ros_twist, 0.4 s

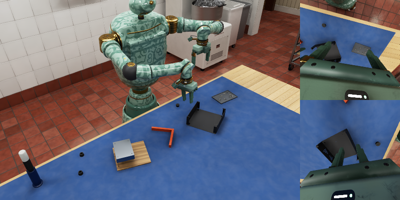R 532 -12 157, 8 5 -100, -98 -20 -9, 37. L 393 221 266, 0 0 -100, 0 100 0, 110. Base. Camera 1367 -846 1008, -67 46 -59, 59 81 -5

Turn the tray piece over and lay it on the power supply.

right_twist: {linear: {x: -0.022, y: 0.110, z: -0.102}, angular: {x: -0.14, y: 0.17, z: 0.48}}
right_gripper: {position: 0.027}
left_twist: {linear: {x: 0.000, y: 0.000, z: 0.000}, angular: {x: 0.00, y: 0.00, z: 0.00}}
left_gripper: {position: 0.110}
cmd_vel: {linear: {x: 0.000, y: 0.000}, angular: {z: 0.000}}
